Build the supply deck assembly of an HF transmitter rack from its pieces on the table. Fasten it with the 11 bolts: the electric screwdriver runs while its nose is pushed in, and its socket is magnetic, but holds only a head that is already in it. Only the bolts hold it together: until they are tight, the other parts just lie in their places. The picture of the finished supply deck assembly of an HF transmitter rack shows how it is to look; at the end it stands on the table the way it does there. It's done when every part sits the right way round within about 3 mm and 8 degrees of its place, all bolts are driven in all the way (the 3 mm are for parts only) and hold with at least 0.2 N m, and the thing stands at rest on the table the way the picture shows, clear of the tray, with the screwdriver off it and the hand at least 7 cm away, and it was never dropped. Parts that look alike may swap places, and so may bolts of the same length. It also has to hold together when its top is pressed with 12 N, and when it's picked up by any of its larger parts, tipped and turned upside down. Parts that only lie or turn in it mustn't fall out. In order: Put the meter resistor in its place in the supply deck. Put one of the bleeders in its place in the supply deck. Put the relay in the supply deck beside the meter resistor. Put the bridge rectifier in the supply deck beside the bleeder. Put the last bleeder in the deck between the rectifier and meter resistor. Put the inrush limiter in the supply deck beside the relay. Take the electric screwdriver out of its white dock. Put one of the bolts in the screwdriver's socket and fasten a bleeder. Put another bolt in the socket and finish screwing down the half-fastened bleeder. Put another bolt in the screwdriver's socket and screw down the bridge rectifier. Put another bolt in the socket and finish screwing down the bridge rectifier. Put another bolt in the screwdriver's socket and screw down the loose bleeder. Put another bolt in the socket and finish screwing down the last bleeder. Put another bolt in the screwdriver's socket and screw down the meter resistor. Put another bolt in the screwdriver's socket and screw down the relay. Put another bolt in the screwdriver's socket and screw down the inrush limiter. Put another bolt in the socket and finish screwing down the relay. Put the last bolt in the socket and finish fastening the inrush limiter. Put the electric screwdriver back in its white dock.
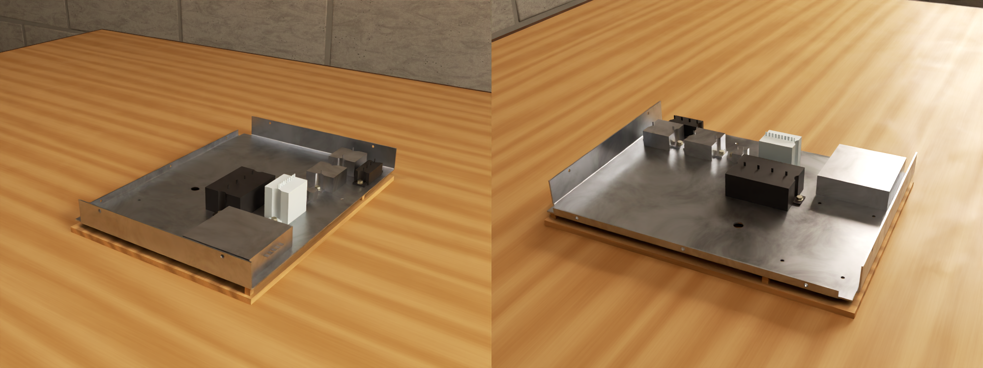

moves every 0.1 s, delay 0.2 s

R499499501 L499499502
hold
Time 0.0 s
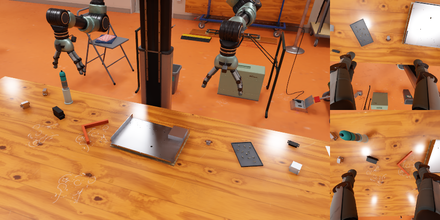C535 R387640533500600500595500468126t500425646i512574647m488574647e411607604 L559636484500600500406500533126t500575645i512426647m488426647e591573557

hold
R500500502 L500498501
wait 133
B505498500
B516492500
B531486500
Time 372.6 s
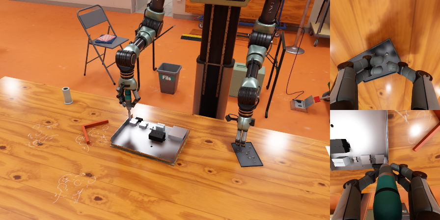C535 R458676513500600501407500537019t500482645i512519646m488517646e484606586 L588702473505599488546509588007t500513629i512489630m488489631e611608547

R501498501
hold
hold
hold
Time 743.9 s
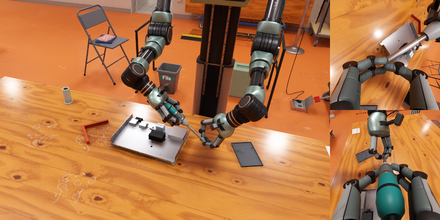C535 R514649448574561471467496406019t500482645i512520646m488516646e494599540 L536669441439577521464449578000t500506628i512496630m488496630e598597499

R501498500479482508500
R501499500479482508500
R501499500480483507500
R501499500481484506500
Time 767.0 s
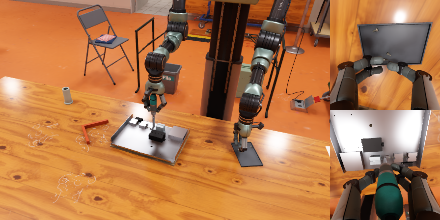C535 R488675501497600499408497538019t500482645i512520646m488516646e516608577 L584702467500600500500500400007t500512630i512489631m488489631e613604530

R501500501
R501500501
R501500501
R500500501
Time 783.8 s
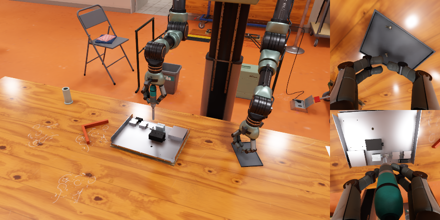C535 R488663501496600499408497538019t500482645i512520646m488516646e516608577 L585702464487599502553509415007t500512630i512489631m488489631e618605528

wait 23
L501500501
L501507501500501500500
L501515501500502500500
L501515501
L501510500
hold
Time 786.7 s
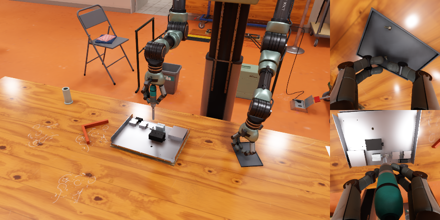C535 R488663501496600499408497538019t500482645i512520646m488516646e516608577 L585707464487599503551509415007t500512630i512489631m488489631e617603524

L500500501
hold
hold
hold
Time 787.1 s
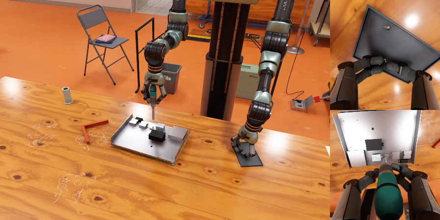C535 R488663501496600499408497538019t500482645i512520646m488516646e516608577 L585708464487599502551509415006t500512629i512489631m488489631e617603522

Lt500501500
hold
L501500502i500499500
L501499502t500501501
Lt500499501i500501500m500501500
Lt500495501i500505500m500505500
L500500501t500495500
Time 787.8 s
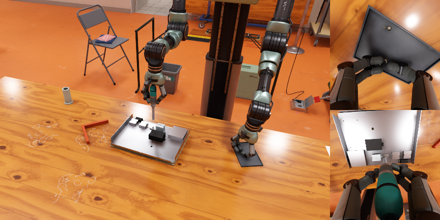C535 R488663501497600499408497538019t500482645i512520646m488516646e516608577 L585708464487599503551509415007t500513629i512489631m488489631e617603523

Lt500496500i500505500m500505500
L500497501t500496500i500504500m500504500
L501498501t500500499i500501499m500501499
L500502501t500497498i500503498m500503498
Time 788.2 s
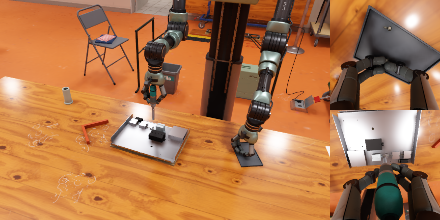C535 R488663501496600499408497538019t500482645i512520646m488516646e516608577 L585708464487599503551509415000t500507629i512494630m488494631e617603523

Lt500496497i500504498m500504498
hold
L501500501t500499500i500501501m500501500
Li500501500
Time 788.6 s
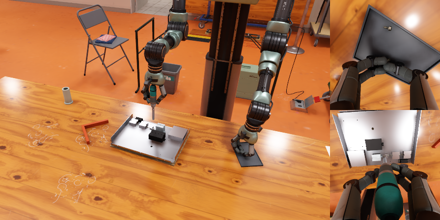C535 R488663501496600499408497538019t500482645i512520646m488516646e516608577 L585708464487599503551509415000t500505628i512496629m488497629e617603522

hold
hold
hold
hold
hold
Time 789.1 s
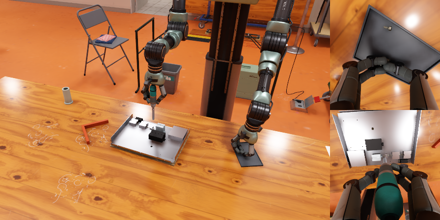C535 R488663501497600499408497538019t500482645i512520646m488516646e516608577 L585708464487599503551509415000t500506628i512496629m488496630e617603522

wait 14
Rt500525488
hold
hold
hold
hold
hold
hold
hold
hold
R501498500
R503496498499499498500 L501491501
R506494494498497496500 L501479501
R509492491497494493500 L499467500501496501500
R511490489496493491500 L496460500502490502500
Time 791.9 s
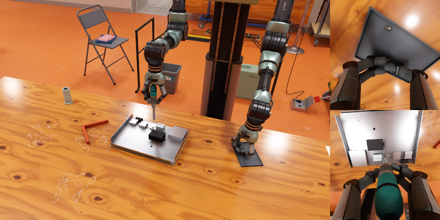C535 R489662500499600498407500537019t500482645i512520646m488516646e516608576 L585704464487599503551509415000t500506628i512496629m488496630e618604526

R513488486495492490500 L493466499505481503500t500498499
R515486483494490488500 L490478497507472503500
R517486481494490487500 L488487495509468503500
R517486480493490487500 L487489495510467504500
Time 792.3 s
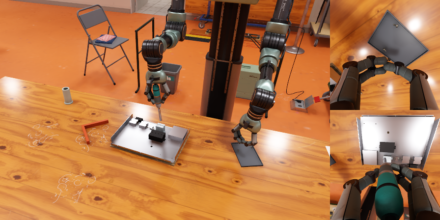C535 R495658494515599492404516524019t500482645i512520646m488516646e512607573 L582691463483598504571516432000t500506628i512496629m488496630e619606531

R517485480492490487500 L488490496510467504500
R518485481491490487500 L489490497510467503500
R518486481491491487500 L489490497511468503500
R517486480491492487500 L488490497512467503500
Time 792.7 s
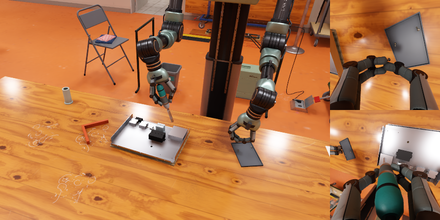C535 R502653485533593486406534509019t500482645i512520646m488516646e509606569 L577688461476597508592526470000t500505628i512496630m488496630e618605528

R517486479490492487500 L488490496513467502500
R518485479489492487500 L488490496513468502500
R518485480489492487500 L488490496514468502500
R518486481489493487500 L488490497514468502500
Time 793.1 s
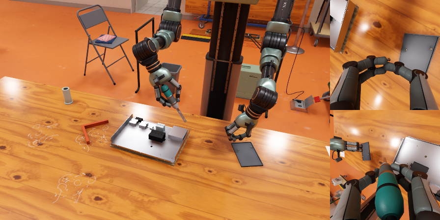C535 R511647475554581478416553490019t500482645i512520646m488516646e506604563 L571683459467594512592529527000t500505628i512496630m488496630e617603524

R519489482490494489500 L488489497515469501500
R520493484491496490500m500484493 L488490498516469501500
R518499488494497494500 L488490497516470501500
R515505493497499497500 L488490496517469501500
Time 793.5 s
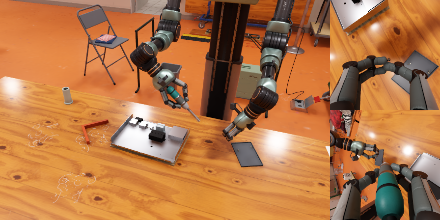C535 R519643466569567473428564474019t500482645i512520646m488516646e505602558 L565680458460590515569519570000t500505628i512496630m488496630e616602521

R512507496 L489490497517470500500
R510506498 L489490497518471500500
R506503500 L488490497519471500500
L488490496519471500500
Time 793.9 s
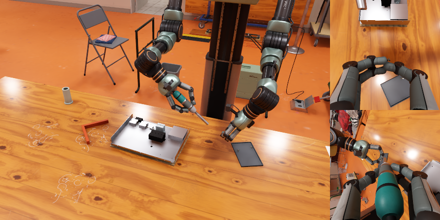C535 R525646464571565472430565472019t500482645i512520646m488515646e508601556 L560676456452586518531498595000t500505628i512496630m488496630e615600517

R501500501 L487489496519472500500
R501499501 L487490497520473500500
R502499501 L488490497520475499500
L491492498517478499500
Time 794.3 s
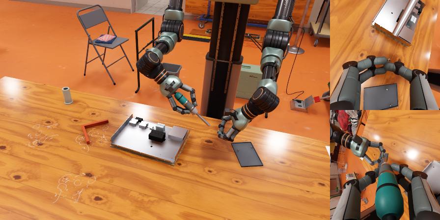C535 R525646463571565472430565472019t500482645i512520646m488515646e509601555 L555672454445581520495473596000t500505628i512496630m488496630e614599514

R502500501 L494493499512485500500
L497496501507491500500
R501499501 L499497501504495500500
R501499501 L499498501502497500500
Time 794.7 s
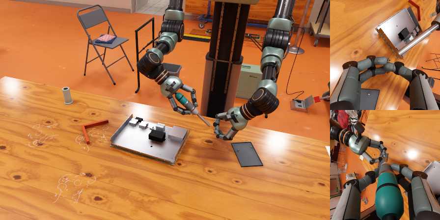C535 R526647463571565472430565472019t500482645i512520646m488515646e509601555 L551669453440577522468452582000t500505628i512496630m488496630e613597511

hold
R501499501 L500498501501499500500
R501499501 L500498501501499500500
R502499501
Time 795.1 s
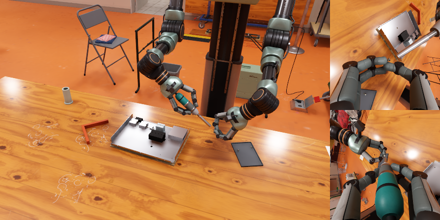C535 R526647463571565472429565472019t500482645i512520646m488515646e509601555 L551669453440577522466451580000t500505628i512496630m488496630e613597511

L501499501500499500500
hold
hold
L500498501
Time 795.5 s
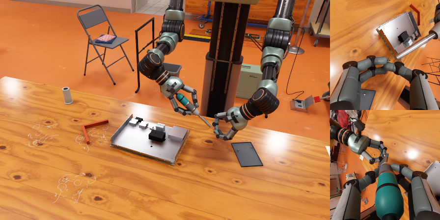C535 R527647463571565472429565472019t500482645i512520646m488515646e510601555 L551669453439577521464450579000t500505628i512496630m488496630e613597511

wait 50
R501499498
R503499496
R504499495
R504500496
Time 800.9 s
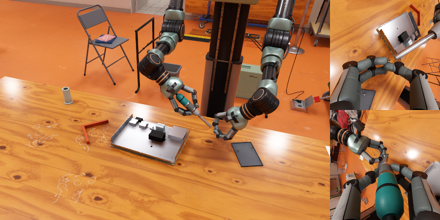C535 R527647462571565472430565472019t500482645i512520646m488515646e510601554 L551669453439577521464450579000t500505628i512496630m488496630e613597511

R504500497
hold
R502499501499499501500
R502499501497497501500
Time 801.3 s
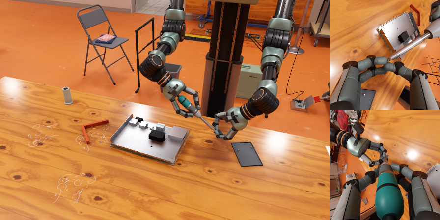C535 R528648460571565472430565472019t500482645i512520646m488515646e511600552 L551669452439577521464450579000t500505628i512496630m488496630e613597511

R501500501493494502500
R500500501489490504500
R500499501484486505500
R500499500481483506500
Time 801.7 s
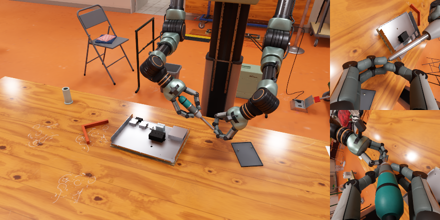C535 R529648460571565472430561463019t500482645i512520646m488515646e511600552 L551669453439577521464450579000t500505628i512496630m488496630e613597511

R500499501480483507500
R500499502479483507500
R500500502479482507500
R499501501479482507500
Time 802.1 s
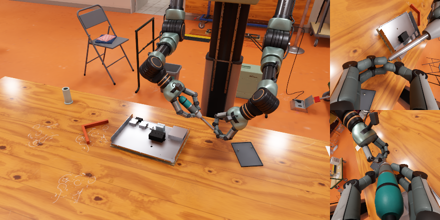C535 R529649460572563472440537429019t500482645i512520646m488515646e510600552 L551669452439577521464450579000t500505628i512496630m488496630e613597511

R499500500480482507500
R499500499479482507500 Lm500502499
R499499499479482507500
R500498500479482508500
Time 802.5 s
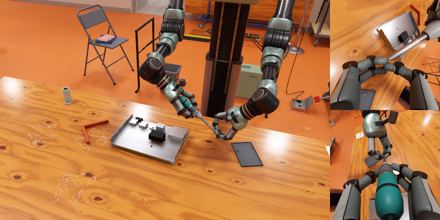C535 R528649459573562472460506409019t500482645i512520646m488515646e509599551 L551669453439577521464450579000t500505628i512496630m488496630e613597511

R500498500479482508500
R501498500480483507500
R501499500479482507500
R501499500479482507500
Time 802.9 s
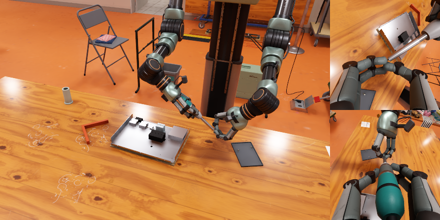C535 R528649459574562473486475404019t500482645i512520646m488515646e509599550 L551669452439577521464450579000t500505628i512496630m488496630e613597511

R501499500480483507500
R501500500482485506500m500485494
R501499500486488505500
R501498500490491503500
